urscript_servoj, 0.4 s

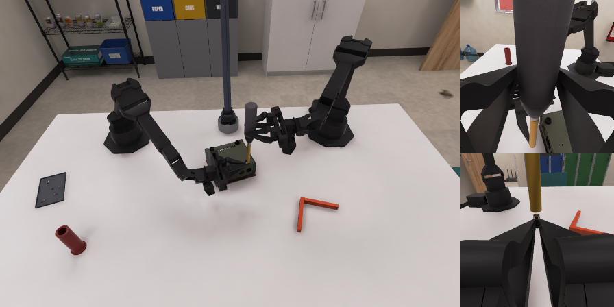R joints 41 39 82 99 64 58, 384 50 145, -24 97 -11, 97 24 0, 2. L joints 33 6 102 95 55 72, 380 64 303, 3 -99 -12, -100 -3 0, 35. Camera 974 6 810, -70 0 -71, 2 100 -2
servoj([0.7157, 0.6858, 1.4282, 1.7319, 1.1086, 1.0188]) # right
rq_move(247) # right
servoj([0.5765, 0.1021, 1.7881, 1.6557, 0.9584, 1.2605]) # left
rq_move(121) # left

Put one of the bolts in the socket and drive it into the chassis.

rq_move(255) # right
servoj([0.5866, 0.1210, 1.7579, 1.6495, 0.9475, 1.2808]) # left
rq_move(160) # left
